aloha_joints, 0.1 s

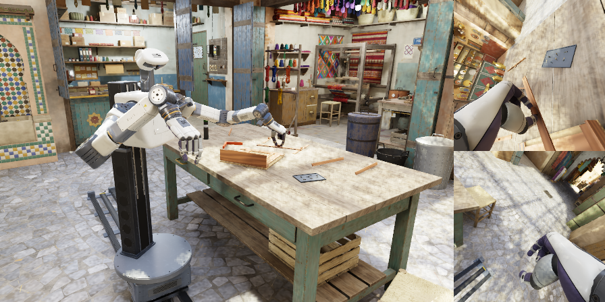R joints 58 64 -24 98 58 -96 29, 561 -460 301, 0 0 -100, 97 -26 0, 21, tips 15 22 125, 15 72 125, 7 43 75, -10 40 66, -21 39 59. L joints 52 55 -42 93 40 -79 24, 631 414 141, -1 26 -97, -100 -6 0, 5, tips 15 -33 124, 15 -61 125, 7 -45 64, -10 -43 57, -22 -42 52. Torso joints 629. Base. Camera 1062 -1295 609, -39 88 -28, 91 41 -1
[0.905, 0.952, -0.728, 1.627, 0.696, -1.379, 0.420, 0.06, 0.015, -0.033, 0.124, 0.015, -0.061, 0.125, 0.007, -0.045, 0.064, -0.010, -0.043, 0.057, -0.022, -0.042, 0.052, 1.019, 1.123, -0.424, 1.714, 1.012, -1.676, 0.513, 0.22, 0.015, 0.022, 0.125, 0.015, 0.072, 0.125, 0.007, 0.043, 0.075, -0.010, 0.040, 0.066, -0.021, 0.039, 0.059, 0.629, 0.000, 0.000, 0.000]

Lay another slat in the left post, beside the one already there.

[0.857, 1.034, -0.693, 1.652, 0.838, -1.267, 0.249, 0.00, 0.016, -0.040, 0.122, 0.016, -0.053, 0.123, 0.007, -0.045, 0.064, -0.010, -0.043, 0.057, -0.022, -0.042, 0.052, 1.019, 1.123, -0.425, 1.715, 1.011, -1.677, 0.513, 0.22, 0.015, 0.022, 0.125, 0.015, 0.072, 0.125, 0.007, 0.043, 0.075, -0.010, 0.040, 0.067, -0.021, 0.039, 0.059, 0.629, 0.000, 0.000, 0.000]
